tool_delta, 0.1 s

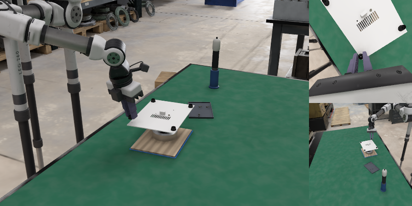R -80 540 1145, 18 97 19, 73 0 -68, 15. Base. Camera 670, 0 40 92, 100 1 0

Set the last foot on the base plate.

R499501505500500500495 B500500500
